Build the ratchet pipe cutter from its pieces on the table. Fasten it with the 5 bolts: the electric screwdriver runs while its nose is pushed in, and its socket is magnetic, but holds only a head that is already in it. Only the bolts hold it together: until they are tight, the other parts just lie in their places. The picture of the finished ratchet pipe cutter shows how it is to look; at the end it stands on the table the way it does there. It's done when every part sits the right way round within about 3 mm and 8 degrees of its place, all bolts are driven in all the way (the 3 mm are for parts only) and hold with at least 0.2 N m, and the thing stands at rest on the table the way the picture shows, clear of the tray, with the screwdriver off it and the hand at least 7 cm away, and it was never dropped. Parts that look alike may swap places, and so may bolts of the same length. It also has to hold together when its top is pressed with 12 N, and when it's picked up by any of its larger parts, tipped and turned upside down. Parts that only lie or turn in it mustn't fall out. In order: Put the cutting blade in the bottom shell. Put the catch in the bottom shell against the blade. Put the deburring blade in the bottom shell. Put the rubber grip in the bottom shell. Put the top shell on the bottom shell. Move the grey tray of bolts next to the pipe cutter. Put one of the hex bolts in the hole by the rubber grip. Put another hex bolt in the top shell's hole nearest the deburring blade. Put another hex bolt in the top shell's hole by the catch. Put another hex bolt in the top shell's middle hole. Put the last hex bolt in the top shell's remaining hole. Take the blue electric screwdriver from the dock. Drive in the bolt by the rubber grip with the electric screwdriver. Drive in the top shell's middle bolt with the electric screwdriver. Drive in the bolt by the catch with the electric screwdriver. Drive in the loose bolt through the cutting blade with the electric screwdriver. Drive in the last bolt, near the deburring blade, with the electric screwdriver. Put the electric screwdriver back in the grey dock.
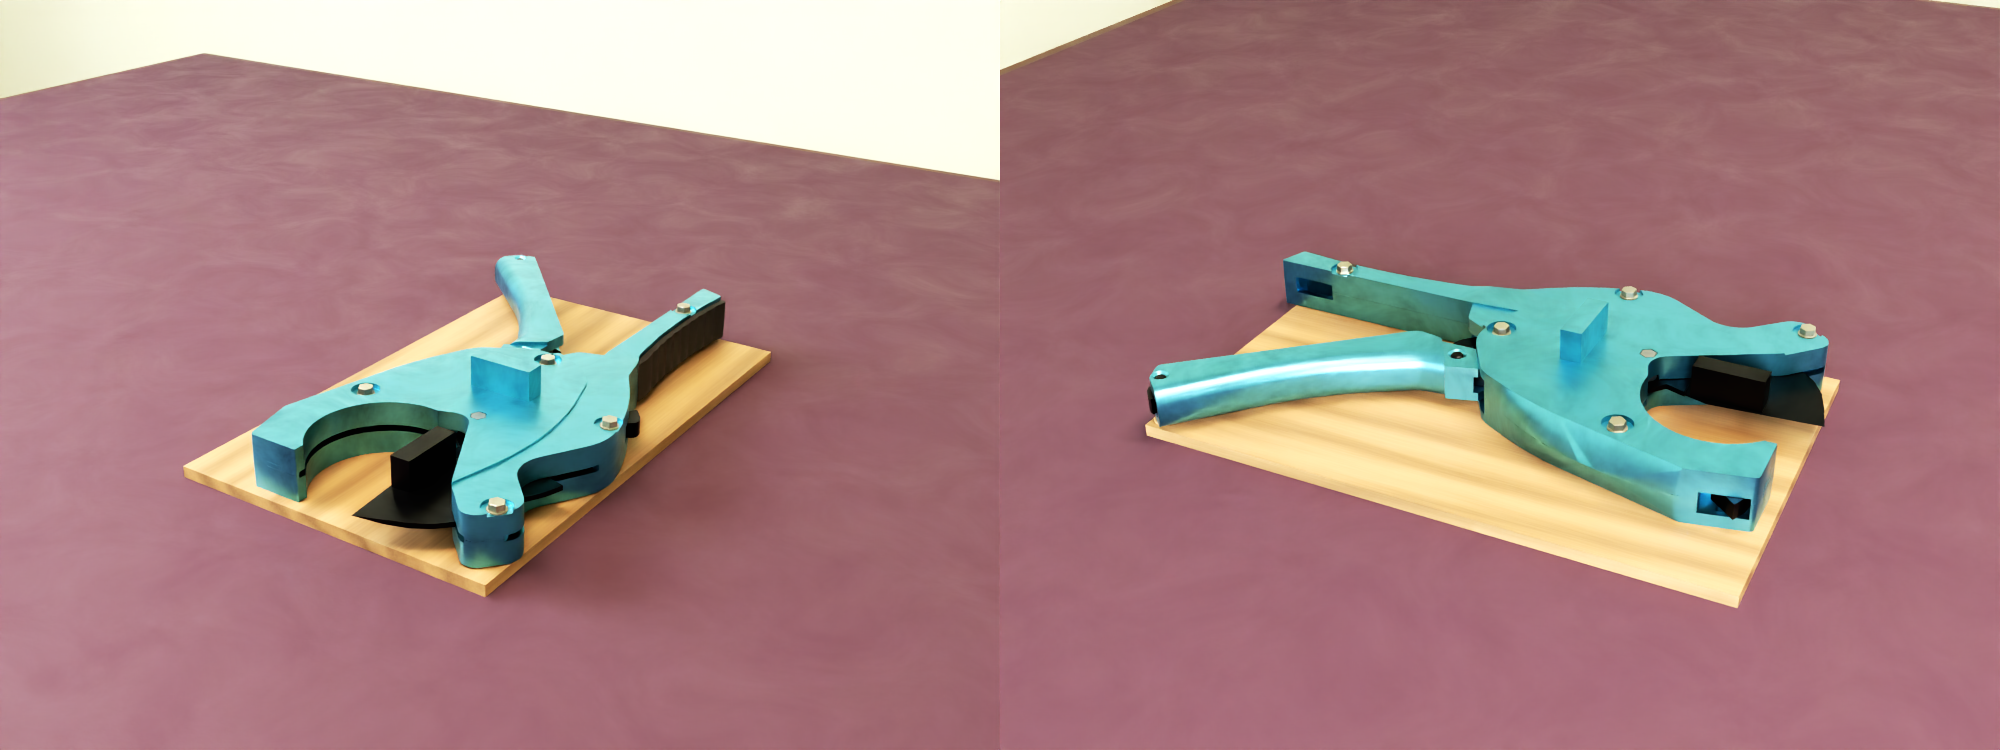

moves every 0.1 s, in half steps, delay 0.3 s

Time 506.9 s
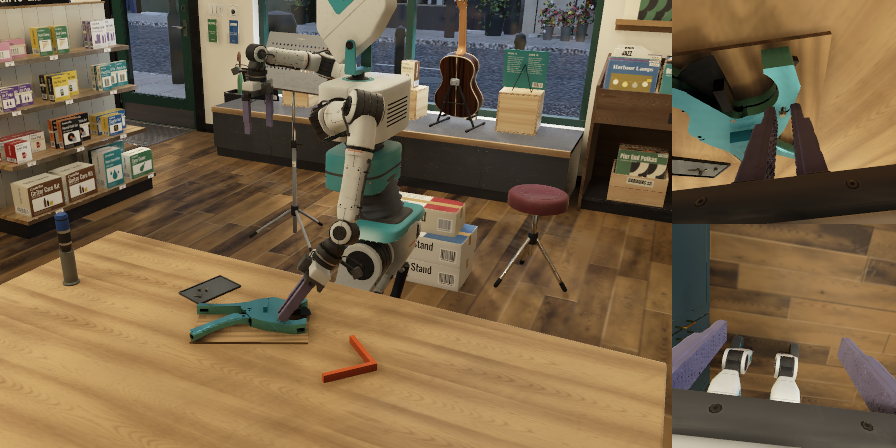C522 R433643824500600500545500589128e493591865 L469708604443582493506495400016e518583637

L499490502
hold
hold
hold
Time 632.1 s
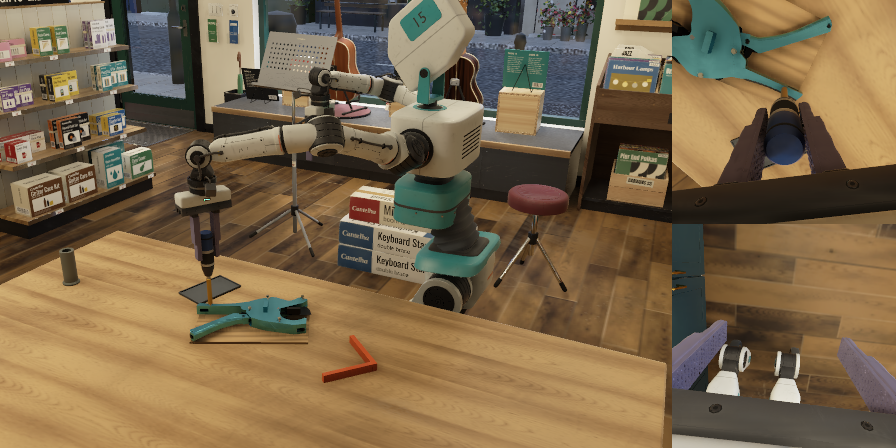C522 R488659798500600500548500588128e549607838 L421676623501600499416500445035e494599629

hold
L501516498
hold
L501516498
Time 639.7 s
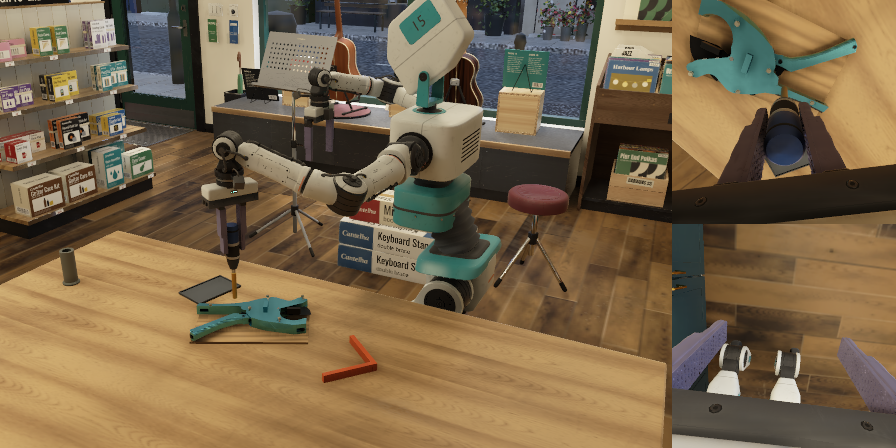C522 R488659798500600500548500588128e549608837 L440670620500600501416501446035e509632612

L508504501
L502502501
hold
hold
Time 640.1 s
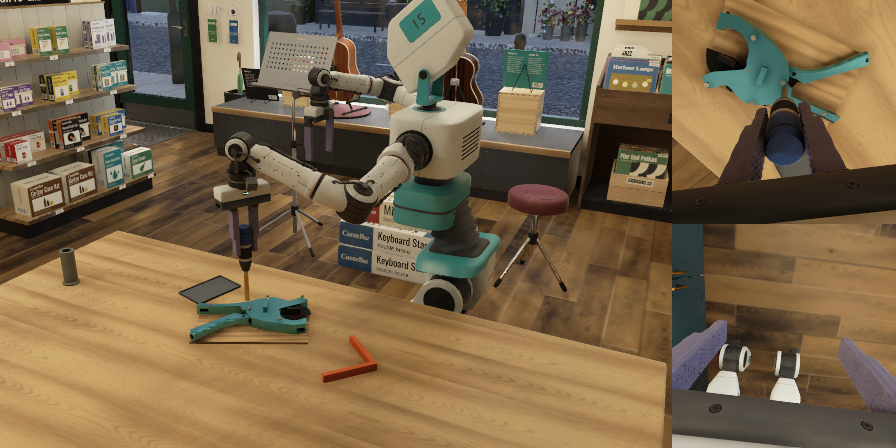C522 R488659798500600500548500588128e549608837 L446671618501600501416501446035e514633610

hold
hold
hold
hold
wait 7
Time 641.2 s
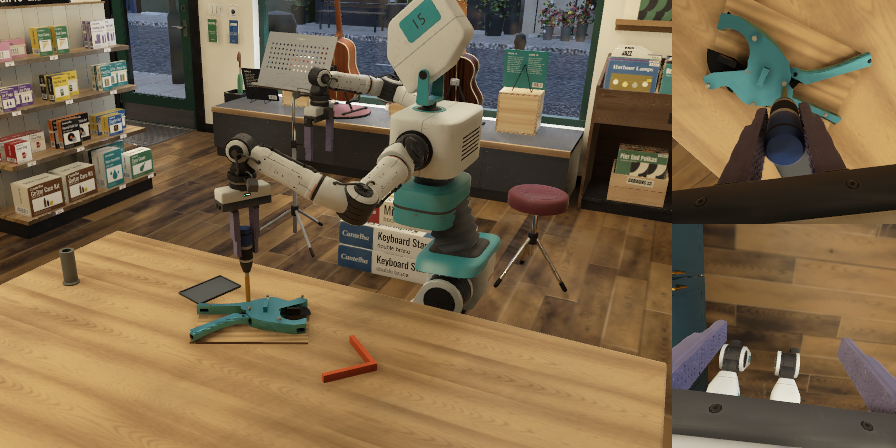C522 R488659798500600500548500588128e549608837 L446671618501600501416501446035e514634610

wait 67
L504504495
L506510489
L505512491
L503512497499498502500
L502512501
L500510500500500500500
L500512500
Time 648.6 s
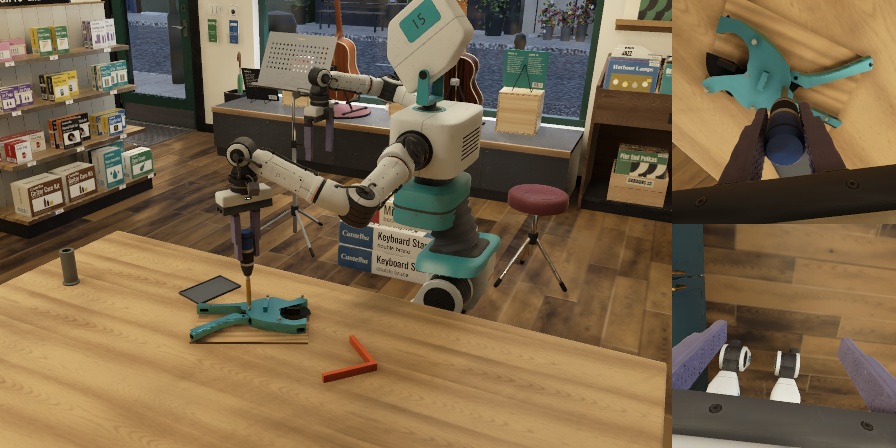C522 R488659798500600500548500588128e549608837 L447673616501600501416501446035e515636609

L500514500
hold
L501512498
hold
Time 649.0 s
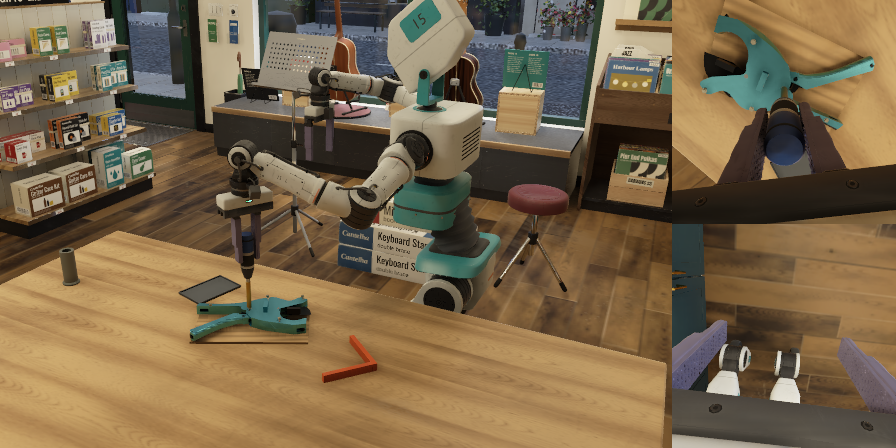C522 R488659798500600500548500588128e549608837 L447675617500600501416501446035e516636609

L499512497
L496514499
hold
hold
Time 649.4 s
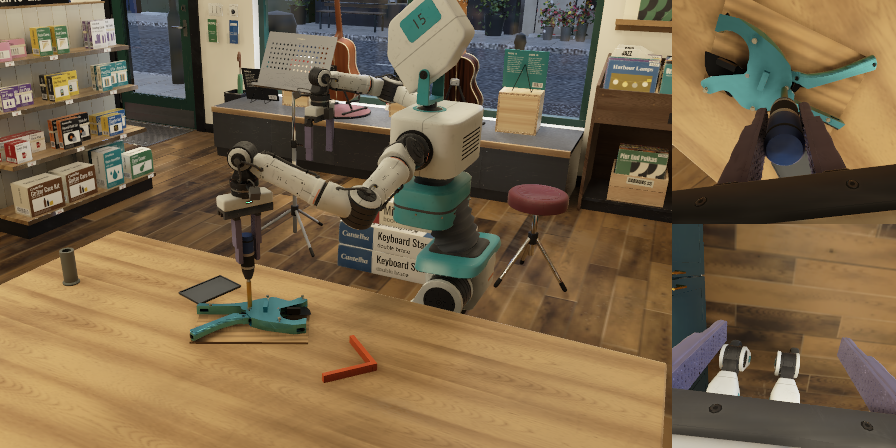C522 R488659798500600500548500588128e549608837 L447675617501600501416501446035e516636609

L501514498
hold
L500512500
hold
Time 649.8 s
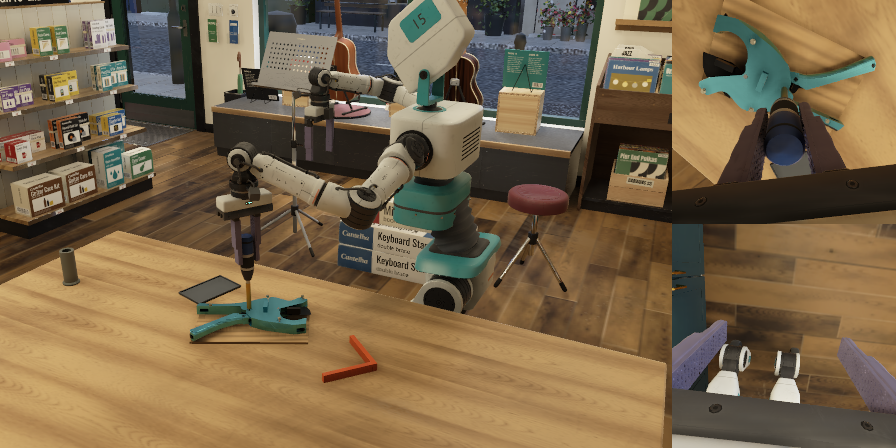C522 R488659798500600500548500588128e549608837 L447676617501600500416501446035e516637609

L500512500
L501514498
hold
L499514497
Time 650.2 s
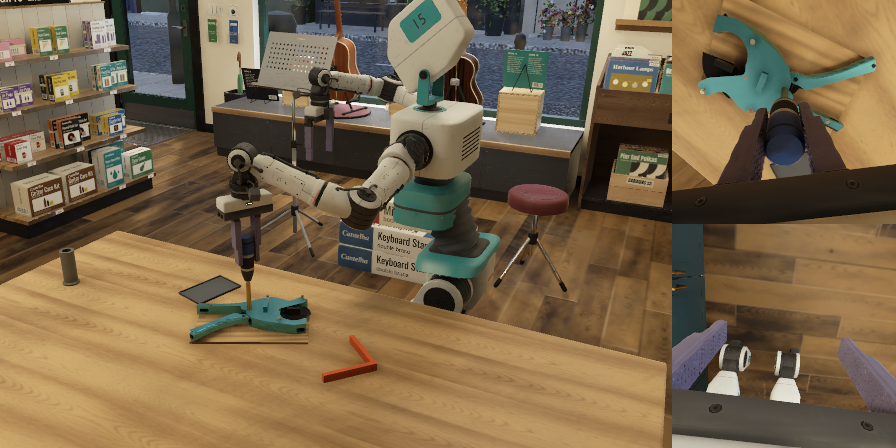C522 R488659798500600500548500588128e549608837 L447676617501600500416501446035e516637609

hold
L500514500
L500514500
hold
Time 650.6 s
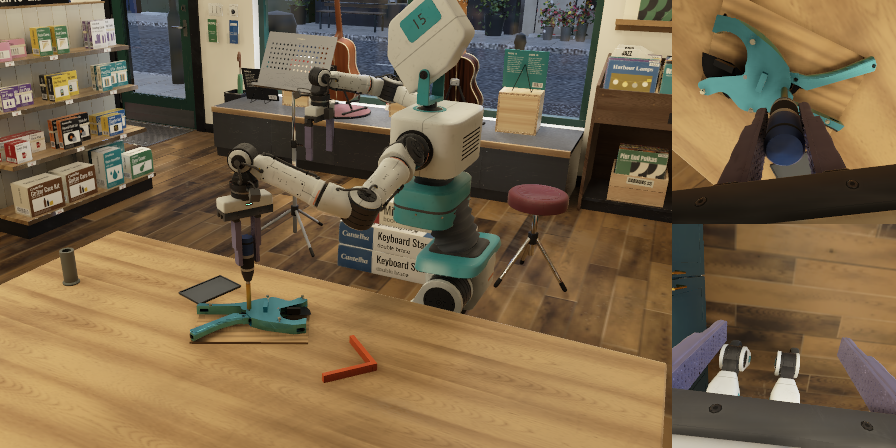C522 R488659798500600500548500588128e549608837 L447677617501600500416501446035e516637609

L499516497
hold
hold
hold
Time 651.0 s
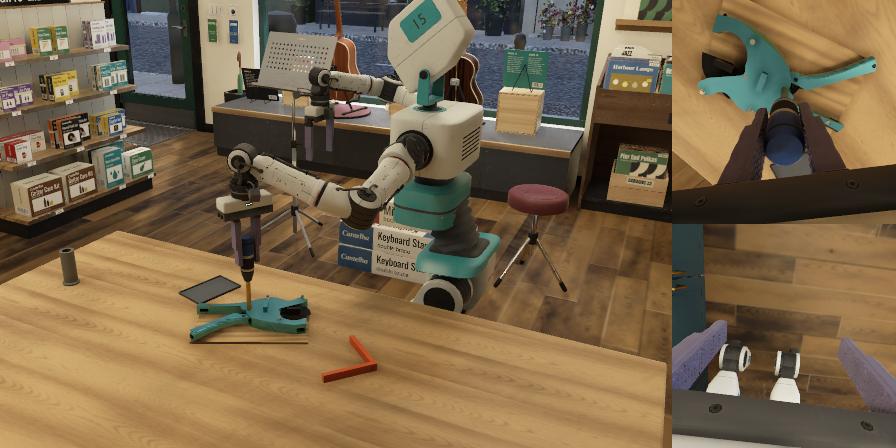C522 R488659798500600500548500588128e549608837 L447677617501600500416501446035e516637609

hold
hold
L500514500
hold
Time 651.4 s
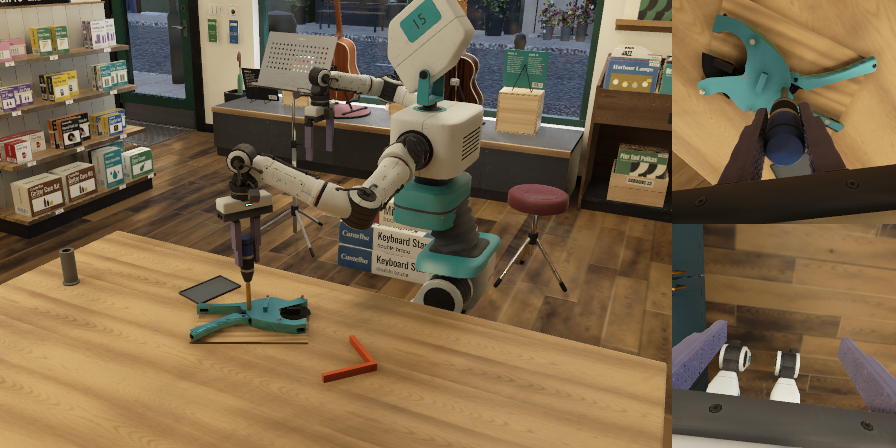C522 R488659798500600500548500588128e549608837 L447677617501600500416501446035e516637609

L501514498
L501514498
hold
L498516499
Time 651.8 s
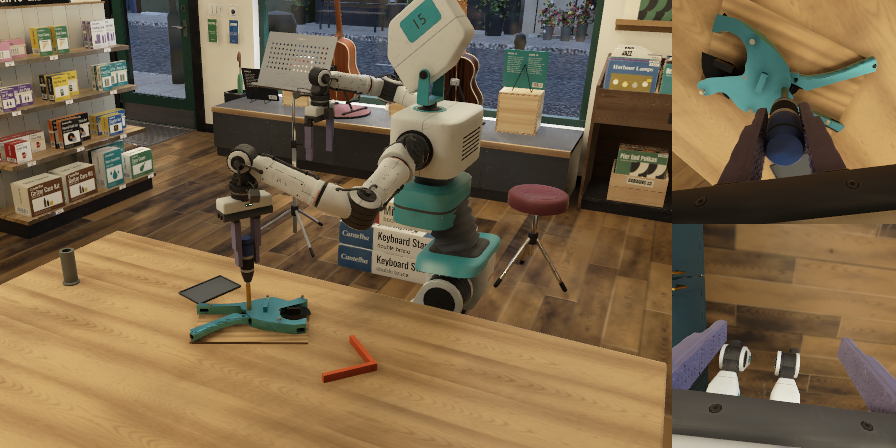C522 R488659798500600500548500588128e549608837 L447677617501600500416501446035e516637609

hold
hold
L501514498
hold
